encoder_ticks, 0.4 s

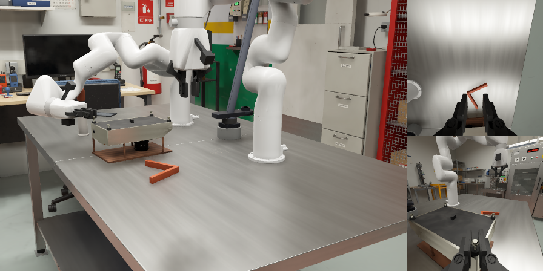R joints -153 -69 137 67 102 131 -135, 568 -45 146, -54 84 -4, 84 54 1, 11. L joints 5 -15 -23 121 -6 73 -106, 441 481 290, 0 0 -100, 100 0 0, 25. Camera 983 1499 439, -48 -84 -23, -87 50 0
311,1262,3612,2814,3210,3540,513,11,2101,1879,1782,3422,1976,2876,839,25

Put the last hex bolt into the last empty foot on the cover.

311,1259,3613,2813,3210,3539,511,7,2101,1880,1782,3421,1976,2878,839,25
